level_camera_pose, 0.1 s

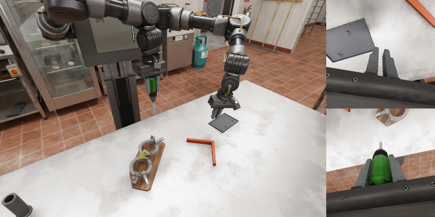R -52 374 653, 0 100 -1, -85 -1 -53, 33. L 255 555 682, -15 99 6, -97 -14 -18, 10. Base. Camera 642, -1 59 81, 100 2 0
R487593413500600499415499447033 L564639421485599506403486482010 B500500500

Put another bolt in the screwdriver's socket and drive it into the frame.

R487593413500600499415499447001 L574643424490599514404494473010
